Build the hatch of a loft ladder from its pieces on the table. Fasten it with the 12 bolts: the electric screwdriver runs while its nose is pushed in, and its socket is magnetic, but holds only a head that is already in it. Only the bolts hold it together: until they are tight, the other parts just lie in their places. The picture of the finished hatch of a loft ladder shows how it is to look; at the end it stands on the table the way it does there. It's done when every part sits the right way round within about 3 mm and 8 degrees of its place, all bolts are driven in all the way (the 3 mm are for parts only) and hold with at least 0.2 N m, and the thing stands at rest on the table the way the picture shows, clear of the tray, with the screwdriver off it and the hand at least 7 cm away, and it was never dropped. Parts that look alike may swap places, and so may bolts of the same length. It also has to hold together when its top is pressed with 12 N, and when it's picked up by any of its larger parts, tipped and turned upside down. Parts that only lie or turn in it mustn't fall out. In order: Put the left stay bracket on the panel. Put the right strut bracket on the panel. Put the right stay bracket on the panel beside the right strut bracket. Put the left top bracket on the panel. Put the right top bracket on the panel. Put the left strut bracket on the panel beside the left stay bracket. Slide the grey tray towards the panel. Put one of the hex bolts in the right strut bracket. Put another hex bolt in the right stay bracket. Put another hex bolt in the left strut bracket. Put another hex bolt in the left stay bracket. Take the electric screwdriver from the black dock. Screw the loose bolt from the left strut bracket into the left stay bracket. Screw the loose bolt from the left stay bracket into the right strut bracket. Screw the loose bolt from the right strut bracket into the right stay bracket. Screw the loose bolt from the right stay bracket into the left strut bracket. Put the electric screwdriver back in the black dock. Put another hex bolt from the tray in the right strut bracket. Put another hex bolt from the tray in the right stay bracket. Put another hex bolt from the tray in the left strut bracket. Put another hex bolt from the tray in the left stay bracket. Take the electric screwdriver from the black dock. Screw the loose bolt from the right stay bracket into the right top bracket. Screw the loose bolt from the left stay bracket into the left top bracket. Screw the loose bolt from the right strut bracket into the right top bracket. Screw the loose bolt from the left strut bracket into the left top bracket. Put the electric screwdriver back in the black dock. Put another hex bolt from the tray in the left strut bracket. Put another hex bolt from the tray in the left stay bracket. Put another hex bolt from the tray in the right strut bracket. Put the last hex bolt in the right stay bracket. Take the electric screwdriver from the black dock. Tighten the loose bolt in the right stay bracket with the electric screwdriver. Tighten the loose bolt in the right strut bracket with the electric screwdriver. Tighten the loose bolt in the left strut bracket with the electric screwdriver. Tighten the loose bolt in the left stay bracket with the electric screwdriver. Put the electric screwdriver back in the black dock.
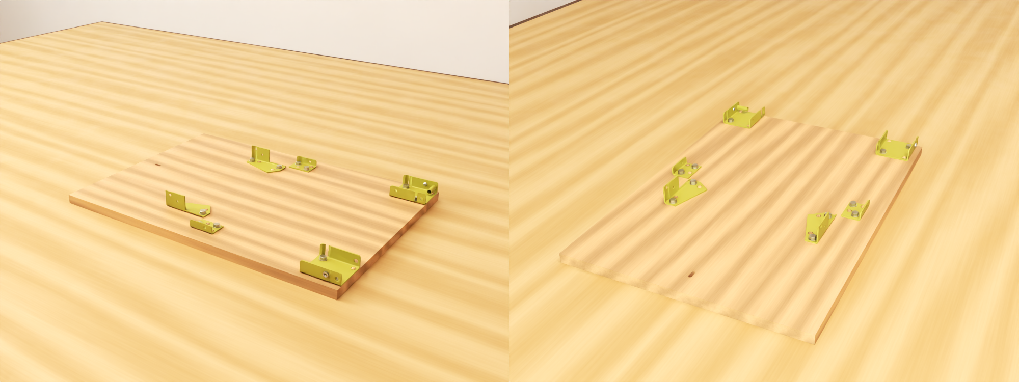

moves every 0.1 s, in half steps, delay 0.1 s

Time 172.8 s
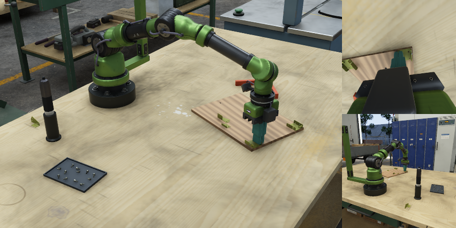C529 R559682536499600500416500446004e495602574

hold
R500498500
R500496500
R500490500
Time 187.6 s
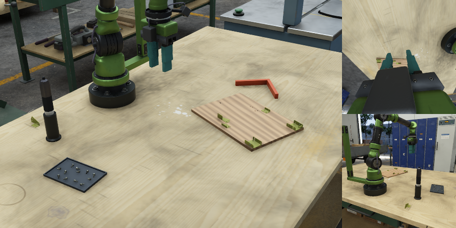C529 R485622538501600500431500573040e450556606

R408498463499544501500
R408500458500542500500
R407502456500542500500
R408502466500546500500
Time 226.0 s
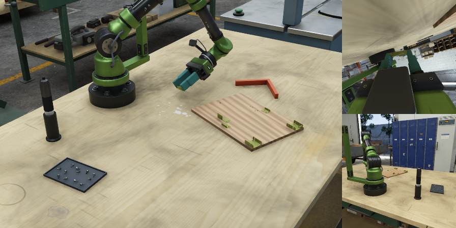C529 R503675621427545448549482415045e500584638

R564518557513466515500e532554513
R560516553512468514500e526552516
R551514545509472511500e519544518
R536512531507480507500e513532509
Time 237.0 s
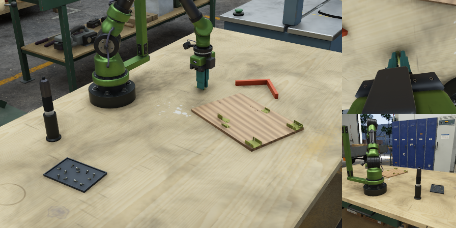C529 R524684635500600500435500424012e479564623

R501510501
R501506501
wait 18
R501504499
R501500499
R501496499
hold
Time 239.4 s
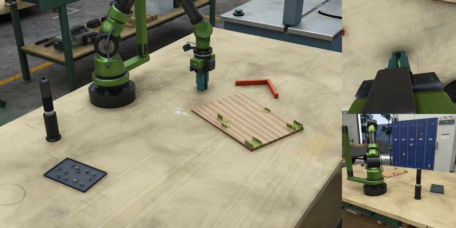C529 R524685635500600500436500424012e480565623

R501496501
R501498501500500500488
hold
hold
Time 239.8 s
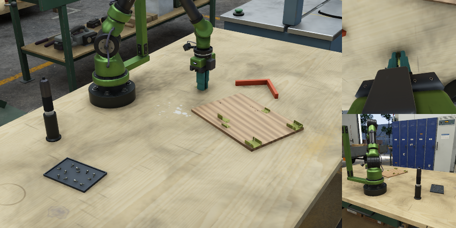C529 R524685635500600500435500424012e480564623

hold
hold
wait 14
R500498500
R499490499
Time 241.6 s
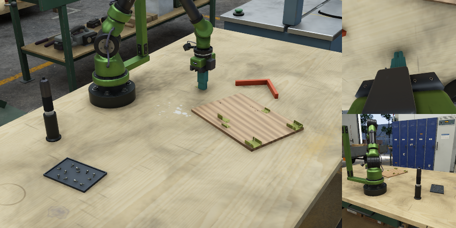C529 R524685635500600500435500424000e480564623

R499482499500498500500
R503474497500492500500
R508466494500482500500
R517464488500468500500
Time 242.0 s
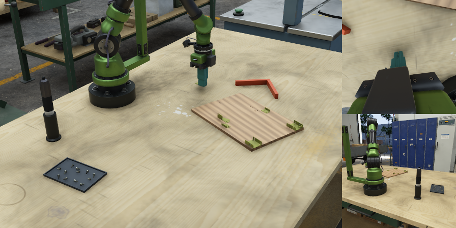C529 R525680635500600500439500421000e477563622

R524468484500454500500
R528472479500444500500
R529474478500440500500
R529478478499438501500
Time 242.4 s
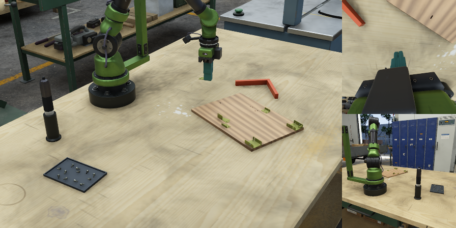C529 R530673631500600500471500404000e475562619

R529486478499438501500
R528492476500438500500
R526498475500438500500
R529500475500438500500
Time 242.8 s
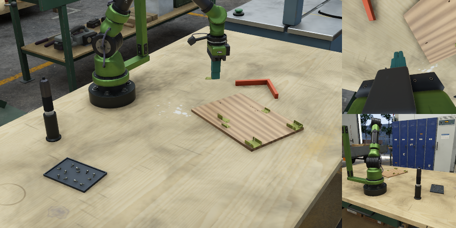C529 R536670626500600500518500402000e477563615

R530500476500438500500
R529500475499438499500e517514470
R527500474499438499500
R529500475500440500500
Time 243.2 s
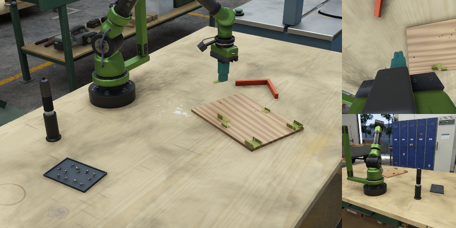C529 R542670620500600499561500421000e481566609

R529500475500440500500
R527500474500438500500
R527500474500438500500
R529500472500438500500
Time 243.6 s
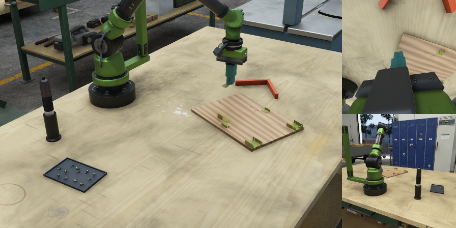C529 R548670615500600500590500456000e484569604

R526502472500438500500
R525506471499438499500
R525510471499438499500
R526514469500438500500
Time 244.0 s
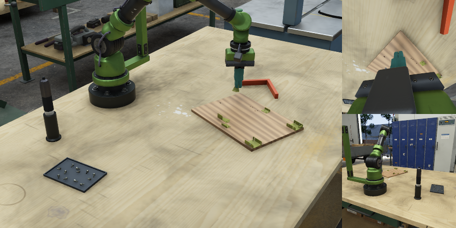C529 R554671608500600499600500502000e487574598

R527516471500438500500
R523516472500446500500
R518514478500454500500
R514510485500468497500
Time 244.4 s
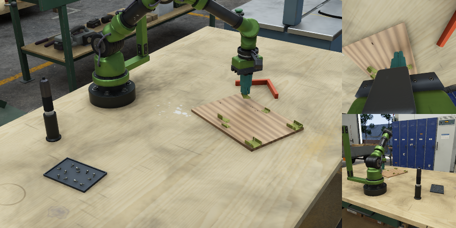C529 R559674602500600500590500544000e491580593

R508504494501484499500
R504500498500494500500
R500500500
hold
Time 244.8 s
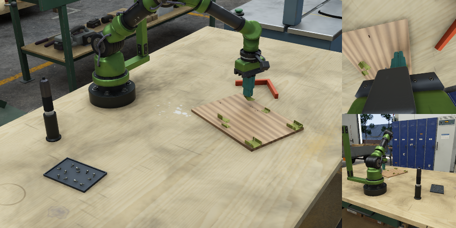C529 R561675601501600500584499554000e492582591

hold
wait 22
R503502497
R505506494
R509510487
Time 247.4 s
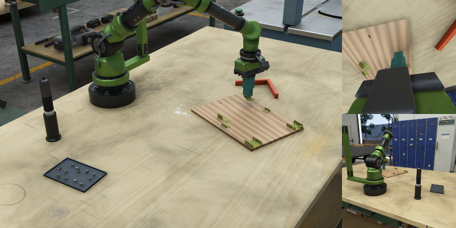C529 R561675600501600500584499554000e492582591

R513514480
R513516477
R512516481
R509514487
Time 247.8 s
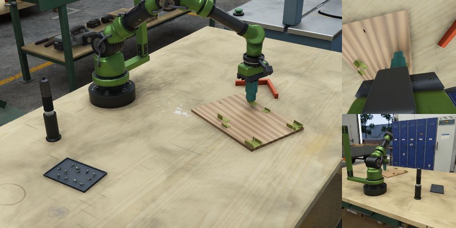C529 R563678597501600500584500554000e495585589

R504512493
R501508496
R500506497
R500504500
